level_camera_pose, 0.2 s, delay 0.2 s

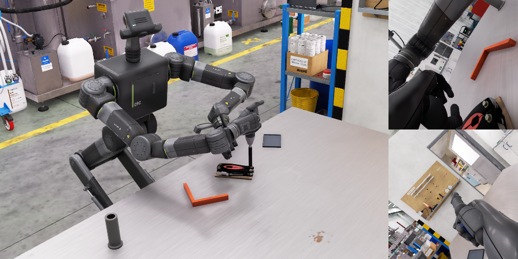R 163 711 1623, 12 -6 99, 99 -11 -12, 0, tips 55 100 78, 21 40 76, 5 37 74, -11 35 73, -29 51 80. L 85 899 1576, 34 78 -53, 21 48 85, 6, tips 18 -32 106, 18 -62 108, 7 -43 74, -10 -40 66, -21 -39 59. Base. Camera 973, -2 44 90, 100 5 0
R541678656512494599599489488000t500500500i500500500m500500500r500500500l500500500 L521725644534578447521548585006t500500500i500500500m500500500r500500500l500500500 B500500500

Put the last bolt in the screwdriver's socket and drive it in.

R540680656512495599599489488000i500501499m500501497r500502498l500500499
